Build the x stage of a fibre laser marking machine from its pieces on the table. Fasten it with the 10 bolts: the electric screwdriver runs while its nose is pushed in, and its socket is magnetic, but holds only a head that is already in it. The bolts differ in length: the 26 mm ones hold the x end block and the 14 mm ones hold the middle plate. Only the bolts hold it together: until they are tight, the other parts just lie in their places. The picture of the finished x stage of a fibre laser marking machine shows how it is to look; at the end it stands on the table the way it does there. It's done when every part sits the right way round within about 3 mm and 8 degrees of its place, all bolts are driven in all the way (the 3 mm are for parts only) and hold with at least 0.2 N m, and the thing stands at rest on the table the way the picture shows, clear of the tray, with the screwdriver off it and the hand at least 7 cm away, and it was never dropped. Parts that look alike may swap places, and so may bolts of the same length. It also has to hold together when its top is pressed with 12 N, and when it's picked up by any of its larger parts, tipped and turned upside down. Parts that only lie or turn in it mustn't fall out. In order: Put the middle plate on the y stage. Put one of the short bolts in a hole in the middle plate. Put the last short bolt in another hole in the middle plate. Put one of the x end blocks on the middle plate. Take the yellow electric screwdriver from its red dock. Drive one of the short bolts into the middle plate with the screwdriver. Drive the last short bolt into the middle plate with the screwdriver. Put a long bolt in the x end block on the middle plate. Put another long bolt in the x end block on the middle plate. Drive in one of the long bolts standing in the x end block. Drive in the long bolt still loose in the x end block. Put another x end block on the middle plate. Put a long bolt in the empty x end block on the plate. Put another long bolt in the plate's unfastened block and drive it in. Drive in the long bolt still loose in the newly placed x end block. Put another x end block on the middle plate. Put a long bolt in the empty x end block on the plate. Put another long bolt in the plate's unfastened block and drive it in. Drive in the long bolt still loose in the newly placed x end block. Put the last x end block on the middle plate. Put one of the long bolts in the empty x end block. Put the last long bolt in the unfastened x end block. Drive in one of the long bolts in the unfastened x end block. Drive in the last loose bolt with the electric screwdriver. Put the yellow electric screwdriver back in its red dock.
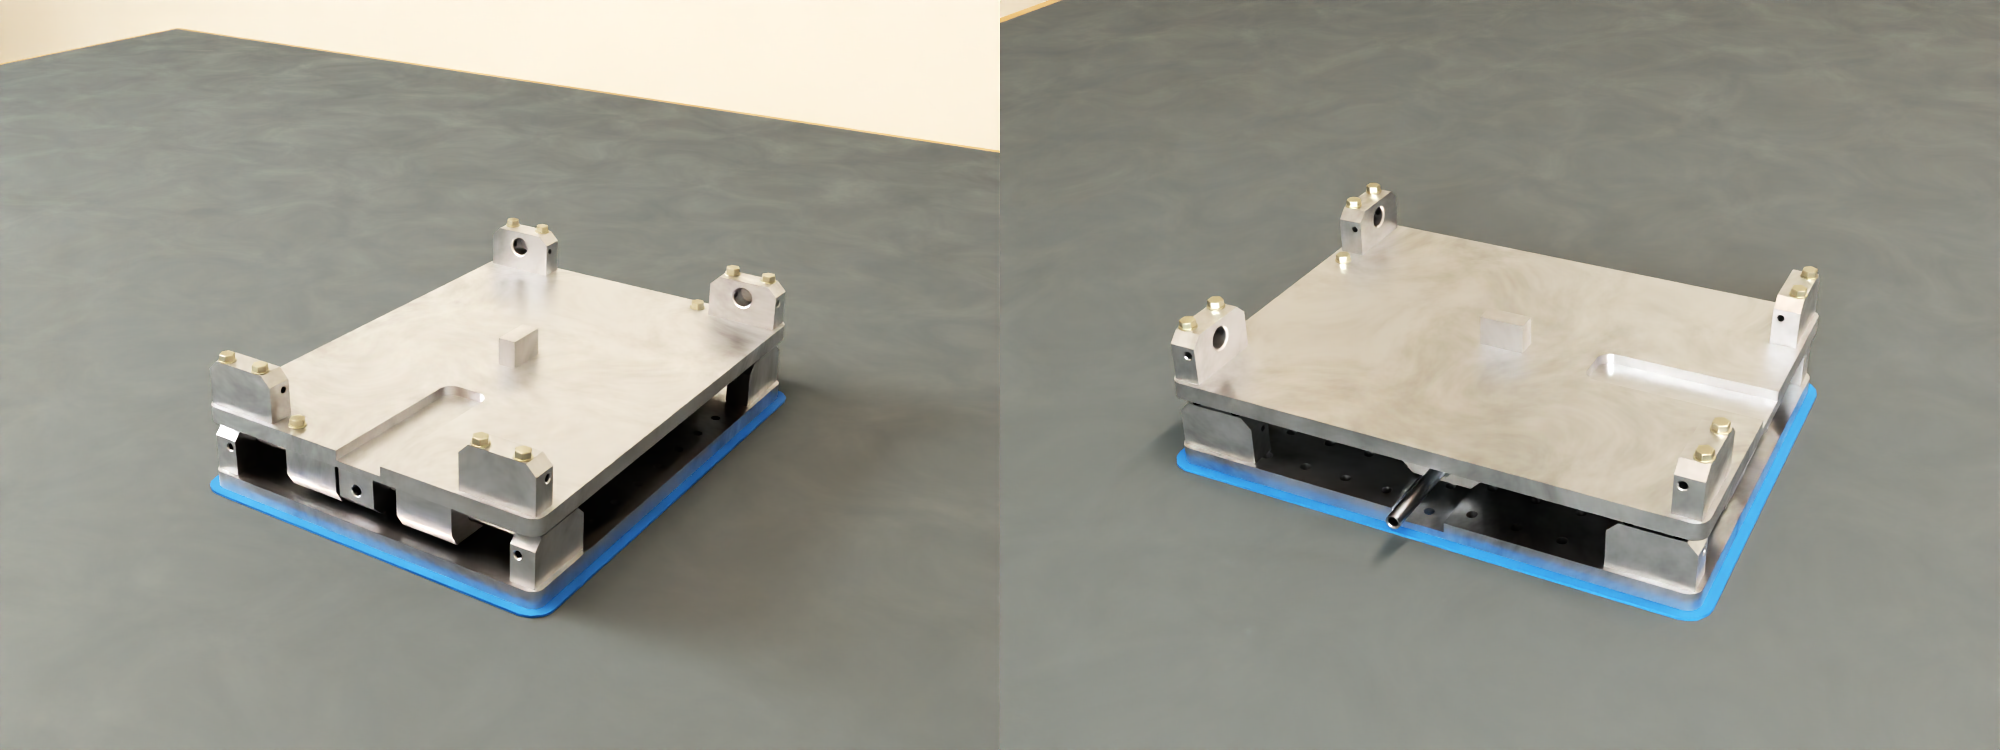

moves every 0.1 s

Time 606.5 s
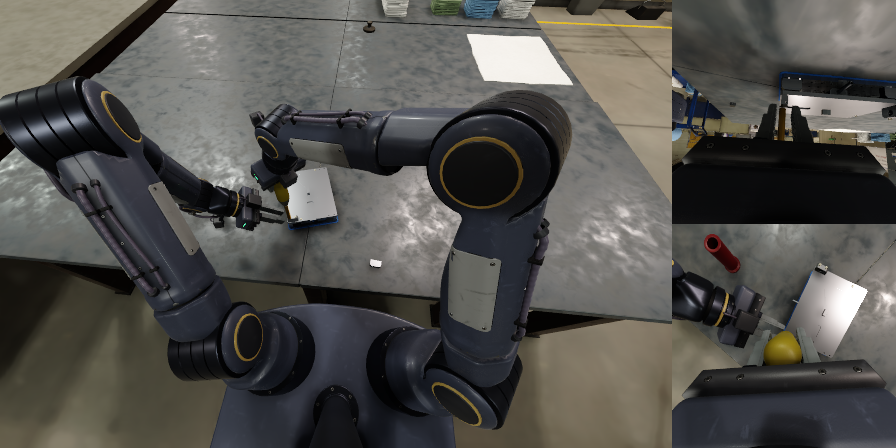C559 R463623352474592530576500565034e536540290 L461656349575564514482500598020e427548309

R501506499
hold
R501506499
hold
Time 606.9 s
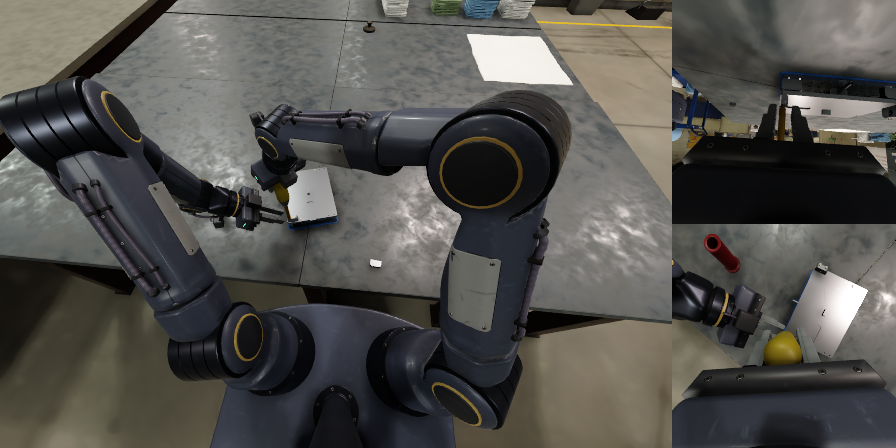C559 R463623352474592530576500565034e536540290 L461656349575564514482500598020e427548309

R501506499
hold
hold
hold
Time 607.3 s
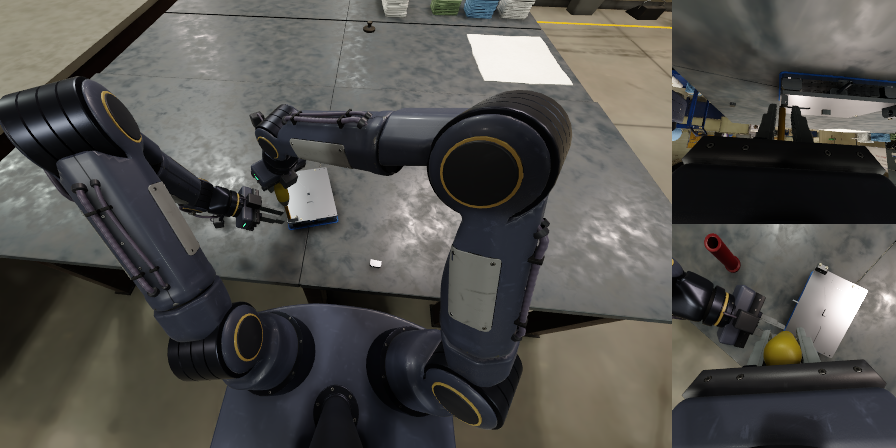C559 R463623352474592530576500565034e536540290 L461656349575564514482500598020e427548309

hold
hold
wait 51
R501503499 L499497499500500501500
R501495499 L495492499499501505500
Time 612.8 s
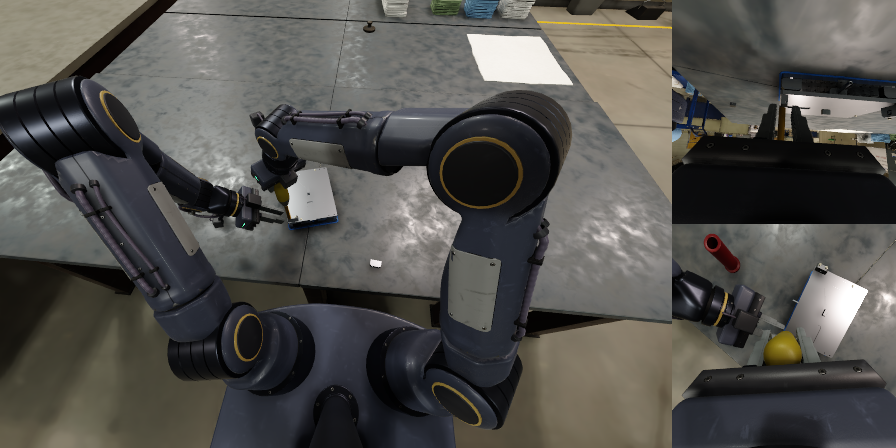C559 R463623352474592530576500565034e536540290 L461656349574565514482500598020e427547309

R504484500 L489487498499503511504
R512473500501503500500 L479489496498504516500
R523462499501505500500 L471493494497504519500
R535464499500506501500 L468497493497505519500
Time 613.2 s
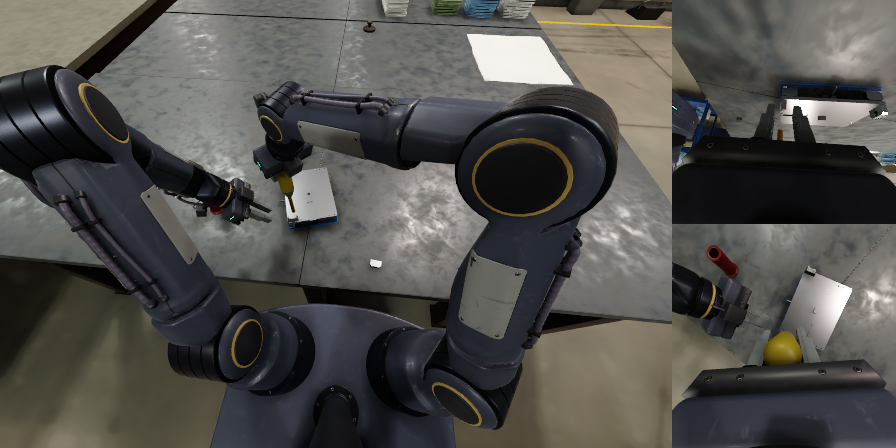C559 R470611352475592532579500561034e541537286 L451652347558581507488500599024e431541301

R546469502500506500500 L467498495498505519500
R552474503500506500500 L468499496498505519500e514494494
R554478502500506500500 L468499495498505519500
R556481503500506500500 L468500495499506519500
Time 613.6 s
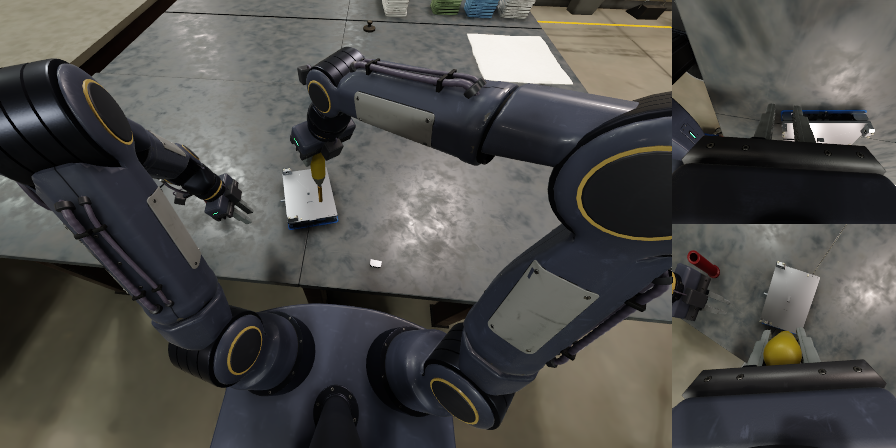C559 R491601354478592534584501554034e554532278 L437652346534594502496500600024e436538297

R554482503500506500500 L468500495500506518500
R555483504500506500500 L467500494500507518500
R555483504500506500500 L467500494500507517500
R556485503500506499500 L468500495500507516500
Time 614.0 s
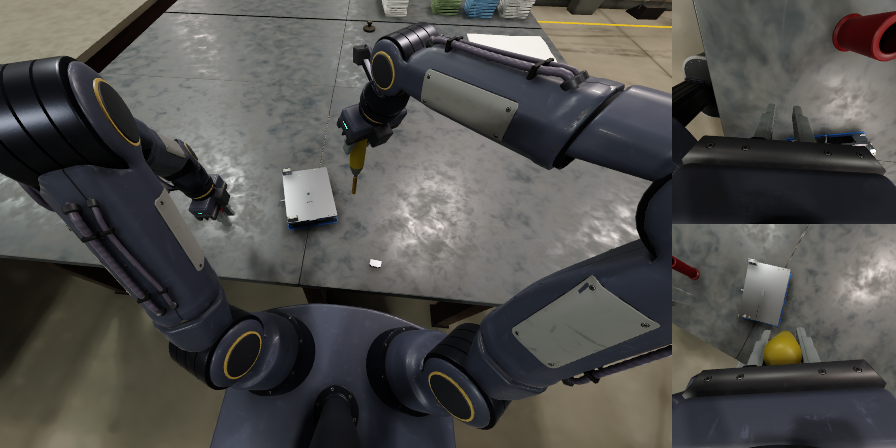C559 R514594356481592535589501546034e566531270 L423652344510599500506500600024e439536296

R554486502500506499500 L468501495501507516500
R548489501500506500500 L467501493501508516500
R540492501500505500500 L467501493502508515500
R529494501500504500500 L468502493502508513500
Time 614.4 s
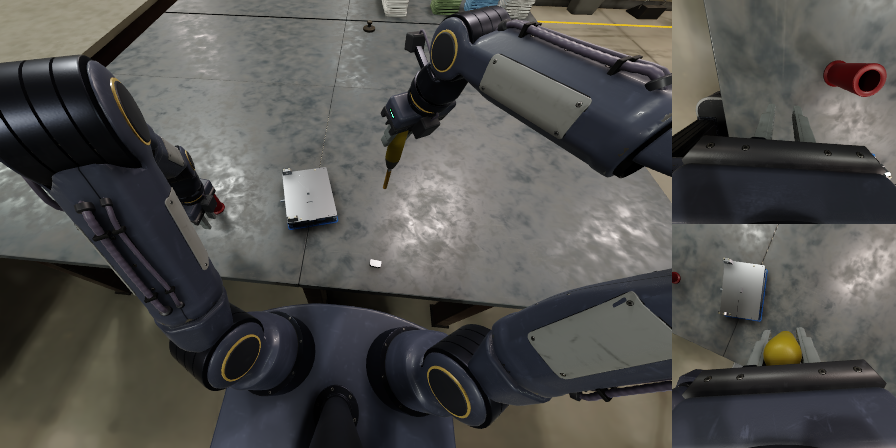C559 R533591356484592536592501539034e573531263 L409653342488599502517500598024e442536296

R520495500501503500500 L468502493502509513500
R509497499 L467502494503509513500
R503498499 L468502494503509512500
L467502494503510511500
